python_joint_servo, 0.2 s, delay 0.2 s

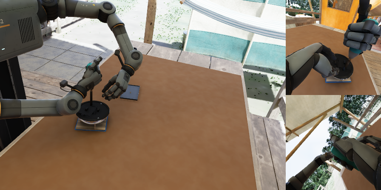R joints 46 41 -76 94 19 50 134, 444 98 1022, -67 66 34, 73 66 17, 0, tips 68 95 78, 24 36 85, 6 26 71, -12 22 64. L joints 68 67 -96 84 -12 50 132, 523 106 890, -53 -52 -67, -69 72 -1, 30, tips 17 -24 124, 26 -70 124, 6 -70 124, -13 -40 66. Torso joints 611. Base. Camera 1046 -617 1478, -35 76 -55, 87 48 10
right.servo_j([0.805, 0.711, -1.319, 1.644, 0.328, 0.880, 2.335])
right.gripper.move(0.000)
right.move_thumb(0.068, 0.095, 0.078)
right.move_index(0.024, 0.036, 0.085)
right.move_middle(0.006, 0.026, 0.071)
right.move_ring(-0.012, 0.022, 0.064)
left.servo_j([1.182, 1.167, -1.679, 1.467, -0.214, 0.872, 2.297])
left.gripper.move(0.030)
left.move_thumb(0.017, -0.024, 0.124)
left.move_index(0.026, -0.070, 0.124)
left.move_middle(0.006, -0.070, 0.124)
left.move_ring(-0.013, -0.040, 0.066)
torso.move(0.611)
base.move(0.000, 0.000, 0.000)

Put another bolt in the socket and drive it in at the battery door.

right.servo_j([0.817, 0.712, -1.324, 1.630, 0.318, 0.893, 2.334])
right.move_thumb(0.066, 0.095, 0.079)
right.move_index(0.024, 0.034, 0.079)
right.move_middle(0.006, 0.026, 0.065)
right.move_ring(-0.012, 0.025, 0.058)
left.servo_j([1.182, 1.165, -1.680, 1.464, -0.214, 0.873, 2.297])
left.move_index(0.025, -0.069, 0.124)
left.move_middle(0.006, -0.069, 0.124)
